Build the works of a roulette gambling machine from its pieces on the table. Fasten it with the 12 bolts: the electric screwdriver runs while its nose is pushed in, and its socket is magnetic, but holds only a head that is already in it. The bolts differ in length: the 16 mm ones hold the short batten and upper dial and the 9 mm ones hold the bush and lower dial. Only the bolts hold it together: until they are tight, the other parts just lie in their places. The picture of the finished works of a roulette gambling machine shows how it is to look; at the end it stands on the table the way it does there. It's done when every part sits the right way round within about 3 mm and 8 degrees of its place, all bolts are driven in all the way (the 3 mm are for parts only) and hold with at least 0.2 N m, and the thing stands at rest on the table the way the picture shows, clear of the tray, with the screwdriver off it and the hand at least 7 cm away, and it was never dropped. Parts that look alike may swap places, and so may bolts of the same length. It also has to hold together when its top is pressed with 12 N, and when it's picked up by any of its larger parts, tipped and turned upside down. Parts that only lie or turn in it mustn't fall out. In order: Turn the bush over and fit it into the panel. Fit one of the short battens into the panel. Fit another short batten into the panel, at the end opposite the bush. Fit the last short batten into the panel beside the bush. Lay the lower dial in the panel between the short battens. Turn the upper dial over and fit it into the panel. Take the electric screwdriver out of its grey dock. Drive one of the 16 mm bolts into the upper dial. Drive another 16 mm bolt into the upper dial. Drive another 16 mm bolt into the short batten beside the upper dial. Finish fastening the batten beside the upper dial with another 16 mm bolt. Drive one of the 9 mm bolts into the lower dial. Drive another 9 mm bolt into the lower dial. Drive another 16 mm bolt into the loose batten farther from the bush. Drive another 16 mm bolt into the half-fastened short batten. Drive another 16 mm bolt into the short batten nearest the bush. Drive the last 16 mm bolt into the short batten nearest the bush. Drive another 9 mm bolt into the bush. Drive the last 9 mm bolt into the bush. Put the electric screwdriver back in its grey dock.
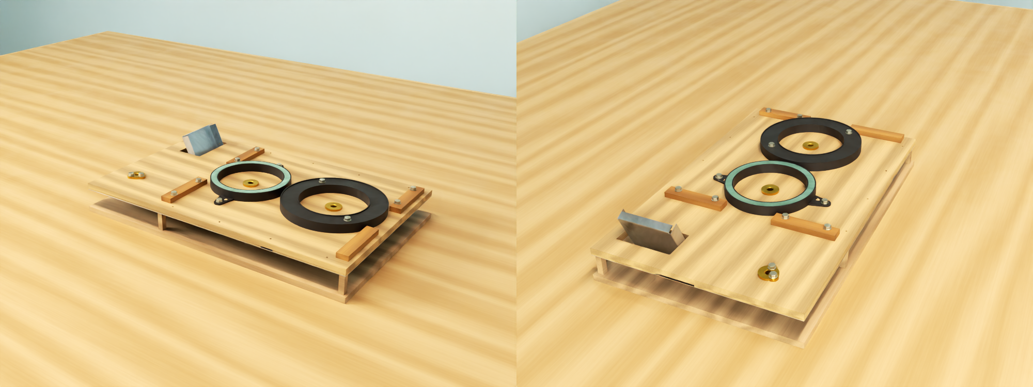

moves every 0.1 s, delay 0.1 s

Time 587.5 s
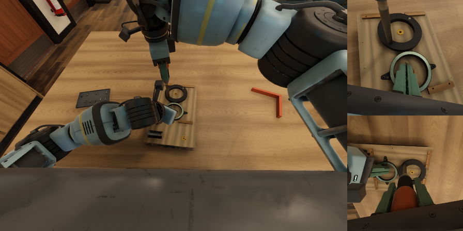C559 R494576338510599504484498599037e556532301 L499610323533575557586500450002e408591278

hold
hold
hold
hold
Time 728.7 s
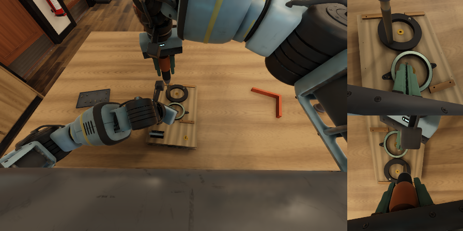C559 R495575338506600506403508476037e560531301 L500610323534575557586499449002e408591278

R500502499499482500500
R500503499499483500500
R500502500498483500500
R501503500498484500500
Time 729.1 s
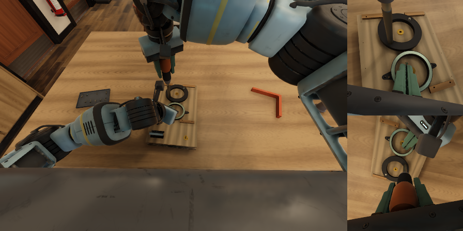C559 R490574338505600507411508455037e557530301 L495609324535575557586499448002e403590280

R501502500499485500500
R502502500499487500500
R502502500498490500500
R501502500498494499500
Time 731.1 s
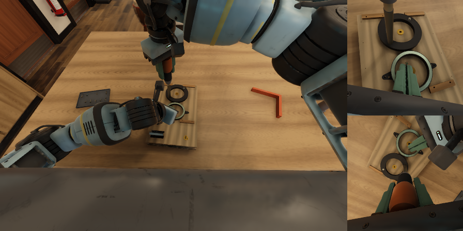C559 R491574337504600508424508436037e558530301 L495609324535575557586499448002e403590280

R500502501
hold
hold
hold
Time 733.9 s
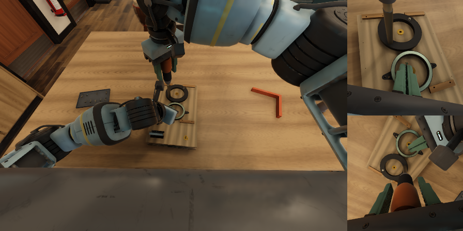C559 R496576337503600507424507435052e563532301 L500610323534575557586499449002e408591278

R500500502501518501500
R500501502501526502500
R501501502501530503500
R501501502501532503500
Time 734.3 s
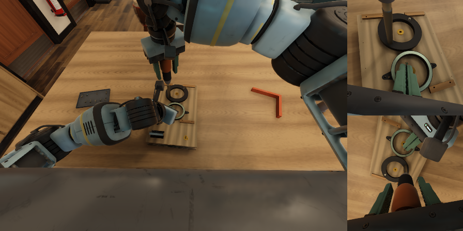C559 R491575338503600507406505467052e559531301 L495609324535575557586499448002e403590280

R501501502501533503500
R501501502501536504500
R501501502501538504500
R501501501500540504500
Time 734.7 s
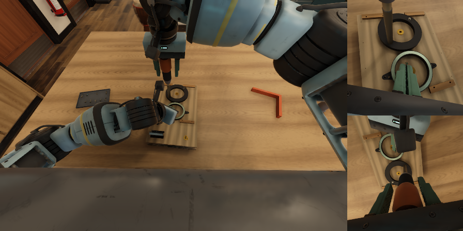C559 R497576337502600508402500520052e565532301 L500610323534575557586499449002e408591278

R501501501501541504500
R502501501501543504500e504497500
R501501500501545504500
R500500499501546504500
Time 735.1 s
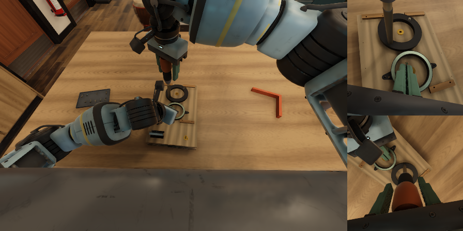C559 R497576337501600509442493581052e567532301 L500610323534575557586499449002e408591278

R500501499501547504500
R501501500501548505500
R500501500501549505500
R499501500501549504500
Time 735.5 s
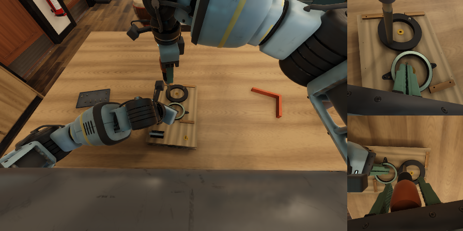C559 R498576336500599510502490599052e568532301 L500610323534575557586499449002e408591278

R499501500501549504500
R500501501501549504500
R500501501501549504500
R498501500502549505500
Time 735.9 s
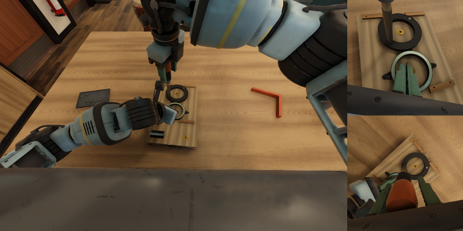C559 R498576336502599511576491564052e567532301 L500610323534575557586499449002e408591278

R498501500502548505500
R498500501501547504500
R498500501501546504500
R498501501501545504500
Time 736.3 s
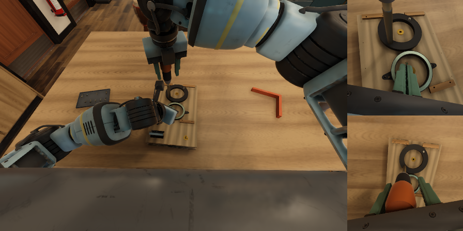C559 R497575336503599512600496507052e566533301 L500610323534575557586499449002e408591278

R498502501501544504500
R498501502501542504500
R499501502501540504500
R499501502501539503500
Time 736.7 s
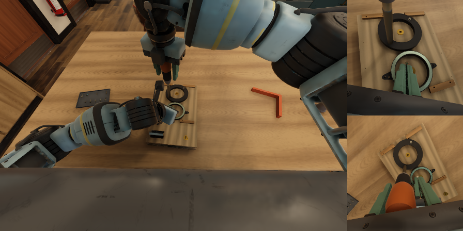C559 R496576335504599511580503439052e564533301 L500610323534575557586499449002e408591278

R499501502501537503500
R499501502501534503500
R499501501500532503500
R499500501500530503500
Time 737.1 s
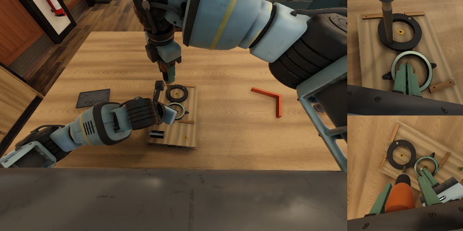C559 R496576336505599510544507410052e563534301 L500610323534575557586499449002e408591278

R499501502501528503500
R499501502501520502500
hold
hold
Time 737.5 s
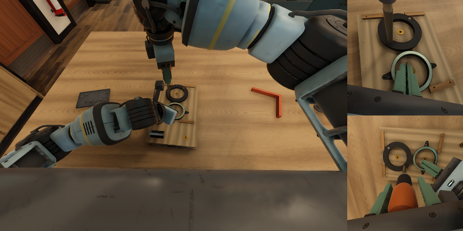C559 R496576336505599509516509402052e563534301 L500610323534575557586499449002e408591278

R500501502
hold
hold
R500501501
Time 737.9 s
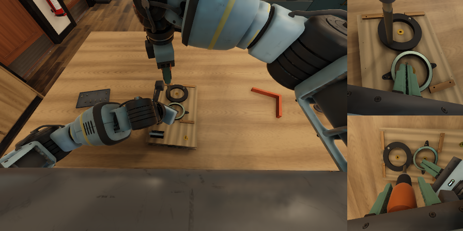C559 R496576336505599509517509402052e563534301 L500610323534575557586499449002e408591278

hold
hold
hold
hold
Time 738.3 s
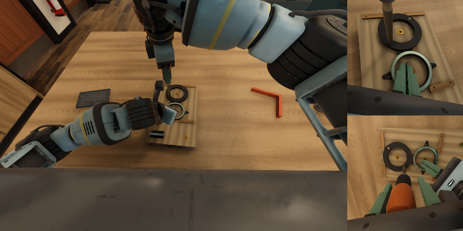C559 R496576336505599509517509402052e563534301 L500610323534575557586499449002e408591278

R500501503499500501500
R501501504498500501460
R501501503498500501460
R500501502499500500460
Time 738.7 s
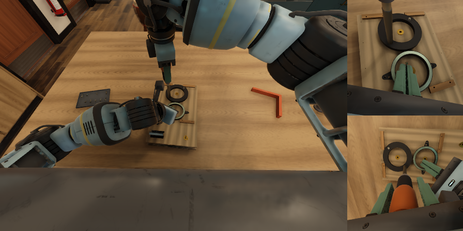C559 R496576336504600508517507402037e563535301 L500610323534575557586499449002e408591278

R499501502500500500490
R499501501500500500490
R499500501500500500490
hold
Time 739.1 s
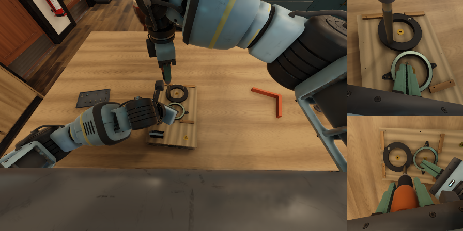C559 R496576337504600508517507402037e563535301 L500610323534575557586499449002e408591278

hold
R499501501
R499500501
hold
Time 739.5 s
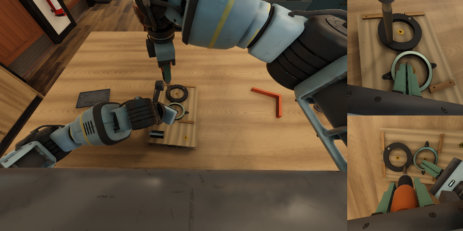C559 R496575336505600508517507402037e563534301 L500610323534575557586499449002e408591278

hold
hold
hold
hold
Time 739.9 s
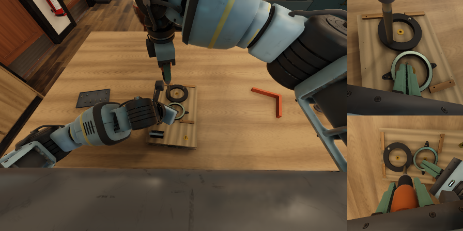C559 R496575336505600508517507402037e563534301 L500610323534575557586499449002e408591278

R499501501499500501500
R499501502499497501500
R500501501500489501500
R501501501500481501500
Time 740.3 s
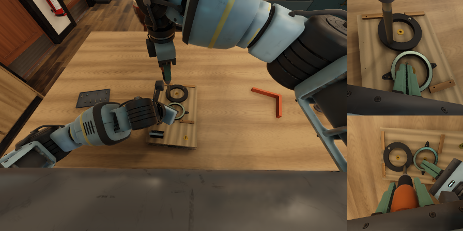C559 R496575336504600508524507403036e563534301 L500610323534575557586499449002e408591278

R501501502499478501500
R501501502499477501500
R501502502500476501500
R501502502500476501500
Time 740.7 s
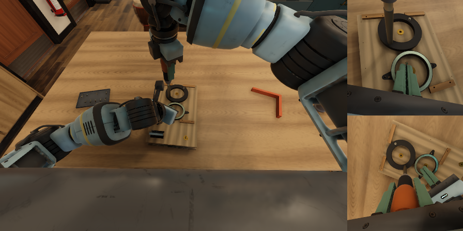C559 R497575337501600508556507417037e566535301 L500610323534575557586499449002e408591278

R501501503500475501500
R501501503500474501500
R501501503499473500500
R501501503500472500500
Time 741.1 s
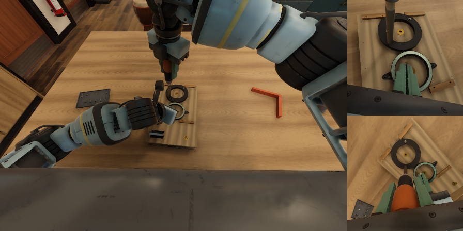C559 R498575337498600508584506445036e568535301 L500610323534575557586500449002e408591278

R501501503500472501500
R501502503500471501500
R500502503500471500500
R500501503499470500500
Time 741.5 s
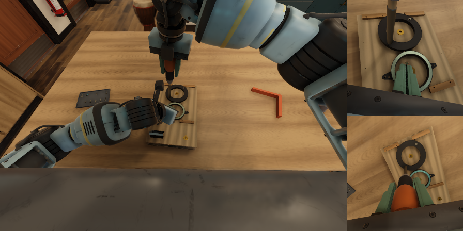C559 R494574338495600507599506485037e564535301 L495609324535575557586500448002e403590280

R501502504499469501500
R500502504499469501500
R500502504499468501500
R499502504500467500500
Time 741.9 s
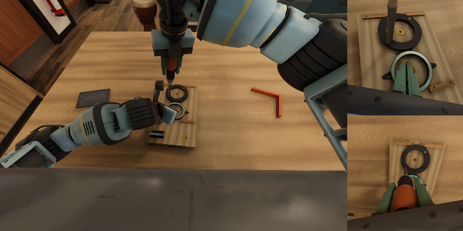C559 R494574340492600503594506533036e564535301 L495609324535575557586500448002e403590280

R499503504500468500500
R500502504499467501500
R499502504499467500500
R498502504500467499500
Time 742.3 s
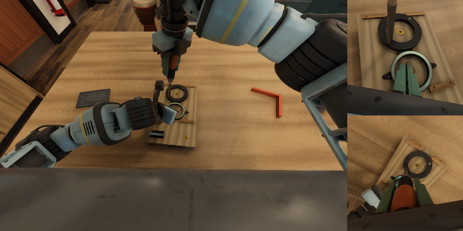C559 R494574341491600499567507574036e562535301 L495609324535575557586500448002e403590280

R498502503500466499500
R498502503500466499500
R498502503500466499500
R499502504500467499500
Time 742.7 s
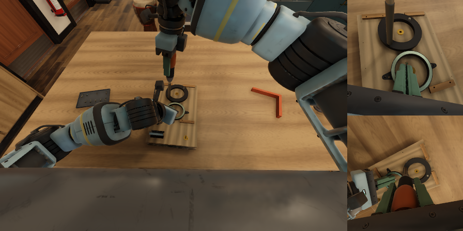C559 R493574342493600495521507598037e558535301 L495609324535574557586499448002e403590280

R499502503500467499500
R499503503501467499500
R499502503501467499500
R498502503501467499500
